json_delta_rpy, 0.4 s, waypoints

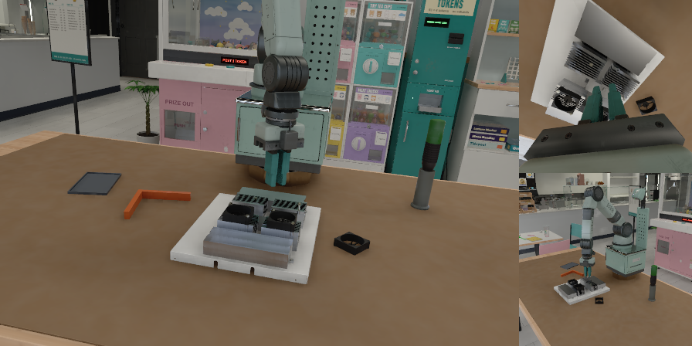R 363 37 119, 0 0 -100, -65 76 0, 15. Camera 1210 152 428, -93 -17 -33, -20 98 7

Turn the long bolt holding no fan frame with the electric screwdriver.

{"arm": {"position": {"x": 9.0, "y": 34.3, "z": 3.7}, "rotation": {"roll": 0.0, "pitch": 0.1, "yaw": -37.0}}}
